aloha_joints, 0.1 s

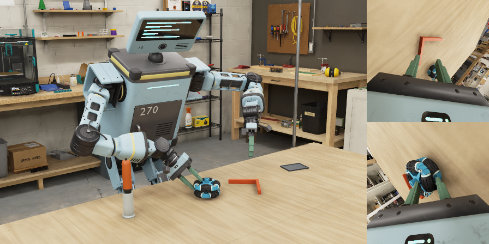R joints 80 41 -94 120 -160 47 143, 446 -47 54, 50 52 -70, -48 -50 -72, 39. L joints 89 79 -92 127 62 -32 -77, 448 270 127, 49 -46 -74, 54 -51 67, 40. Torso joints 440. Base. Camera 1824 -1125 707, -78 58 -22, 60 80 -1
[1.560, 1.377, -1.597, 2.210, 1.083, -0.558, -1.345, 0.36, 1.392, 0.719, -1.648, 2.086, -2.798, 0.812, 2.497, 0.35, 0.440, 0.000, 0.000, 0.000]

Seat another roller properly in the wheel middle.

[1.562, 1.377, -1.597, 2.210, 1.087, -0.561, -1.349, 0.36, 1.390, 0.719, -1.648, 2.086, -2.801, 0.812, 2.498, 0.02, 0.440, 0.000, 0.000, 0.000]
